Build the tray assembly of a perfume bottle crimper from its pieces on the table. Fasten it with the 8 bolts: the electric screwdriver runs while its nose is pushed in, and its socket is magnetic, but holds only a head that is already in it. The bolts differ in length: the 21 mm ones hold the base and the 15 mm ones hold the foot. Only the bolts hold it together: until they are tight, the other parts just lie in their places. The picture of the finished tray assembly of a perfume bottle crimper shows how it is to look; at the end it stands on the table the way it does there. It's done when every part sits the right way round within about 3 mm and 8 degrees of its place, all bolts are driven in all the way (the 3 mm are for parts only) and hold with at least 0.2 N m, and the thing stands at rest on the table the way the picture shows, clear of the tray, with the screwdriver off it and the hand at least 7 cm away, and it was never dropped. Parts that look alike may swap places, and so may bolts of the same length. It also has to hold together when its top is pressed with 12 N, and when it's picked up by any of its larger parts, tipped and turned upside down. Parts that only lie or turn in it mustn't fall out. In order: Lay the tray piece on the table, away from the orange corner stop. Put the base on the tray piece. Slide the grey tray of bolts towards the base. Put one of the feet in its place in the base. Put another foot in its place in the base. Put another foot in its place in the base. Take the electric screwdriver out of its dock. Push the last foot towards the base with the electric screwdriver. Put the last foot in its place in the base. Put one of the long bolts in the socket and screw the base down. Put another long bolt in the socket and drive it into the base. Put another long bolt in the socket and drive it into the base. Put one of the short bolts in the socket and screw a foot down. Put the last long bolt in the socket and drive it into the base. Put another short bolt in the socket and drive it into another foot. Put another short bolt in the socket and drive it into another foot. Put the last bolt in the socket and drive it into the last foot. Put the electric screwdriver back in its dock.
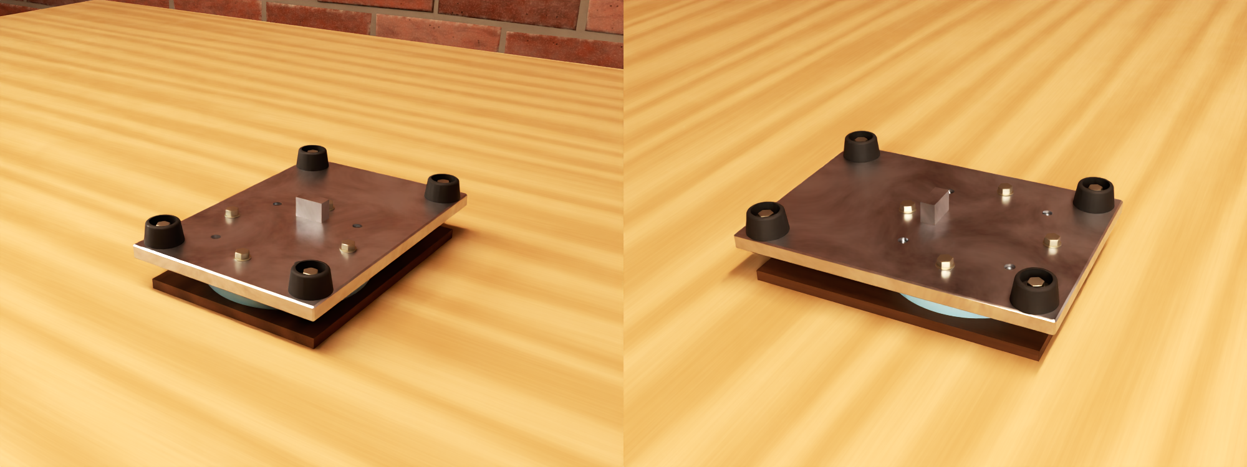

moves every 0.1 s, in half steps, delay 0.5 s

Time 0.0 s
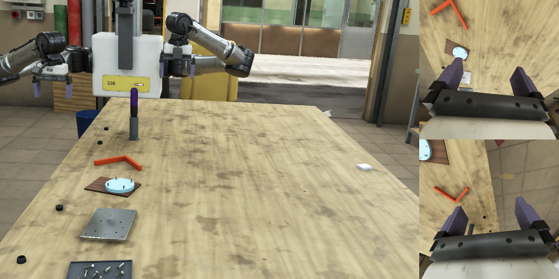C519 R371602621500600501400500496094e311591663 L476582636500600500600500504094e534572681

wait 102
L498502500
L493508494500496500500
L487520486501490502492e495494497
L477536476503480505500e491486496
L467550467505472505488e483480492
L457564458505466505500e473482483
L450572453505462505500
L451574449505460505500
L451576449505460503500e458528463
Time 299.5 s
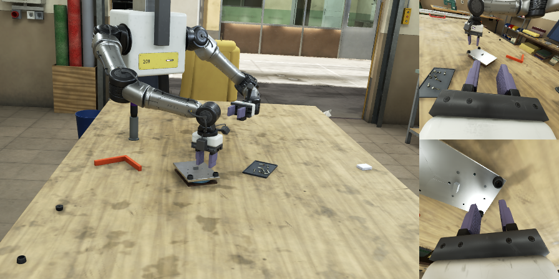C519 R502651603501600504583501444038e423592629 L532625690449500414414499551035e557619812

R410504449504552493500
R408502448502552492500e420492499
R406502448502552492500
R406500448502552492500
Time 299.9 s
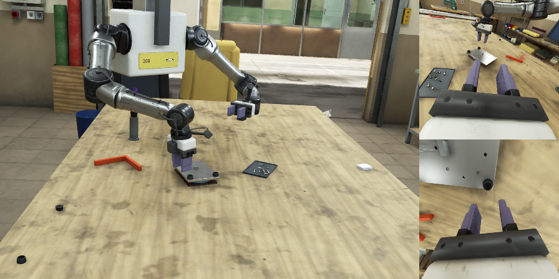C519 R482651593508600505555500417038e403592625 L532625690449500414414499551035e556619812

R408502448500552492500
R408502448500552494500
R406500448500552494500
R408500446498552493500e446486509
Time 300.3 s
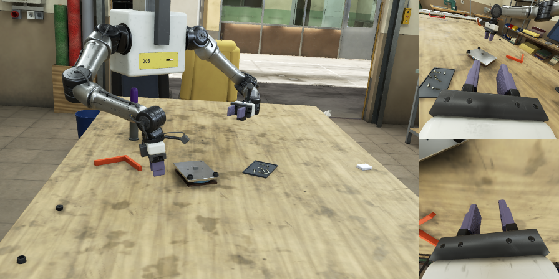C519 R462652582515599503520500402038e386591625 L532625690449500414414499551035e556619812

R406502446496552493500
R406502446496552493500
R406500448496552493500
R404500447496552493500
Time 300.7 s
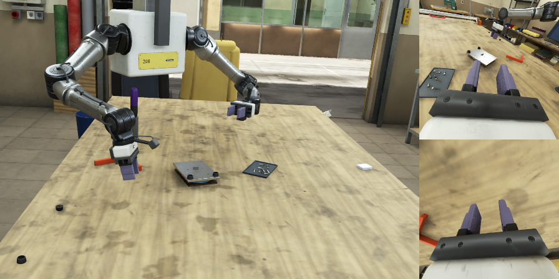C519 R442652571521598497481501402038e373590627 L532625690449500414414499551035e556619812

R404502447495550495500
R412504449495548495500
R424504456495542497500
R451510471496528499500
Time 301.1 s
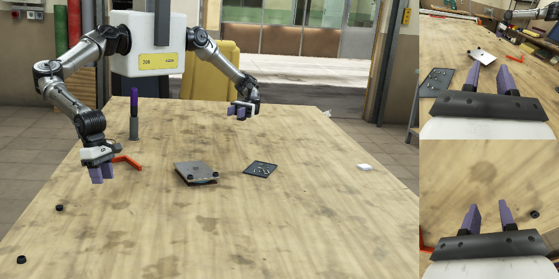C519 R422652560522596486445500416038e363588630 L532625690449500414414499551035e557620812

R479518486498512500500e504500499
R497516497
R500506500
hold
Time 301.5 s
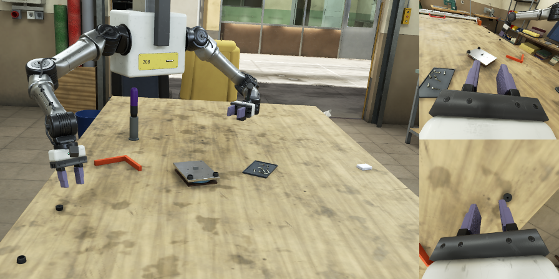C519 R402652549520595475419501441038e359587631 L532625690449500414414499551035e557620812

hold
hold
hold
hold
